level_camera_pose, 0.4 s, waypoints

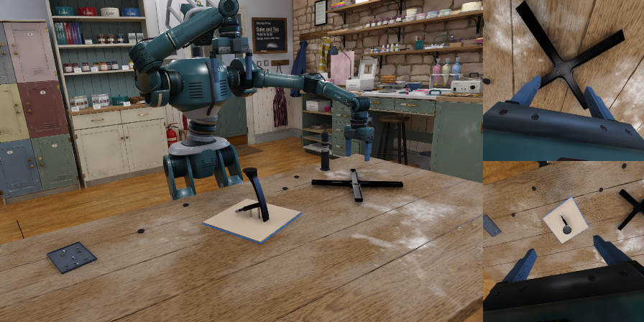R -30 34 1120, 0 100 0, 87 0 50, 110. L 449 380 1314, -1 100 0, 51 1 -86, 84. Base. Camera 515, -2 27 96, 100 6 0
R493508530500600500587500550110 L612595579499600500551501414084 B500500500

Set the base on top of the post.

L611624578499600500551500414084
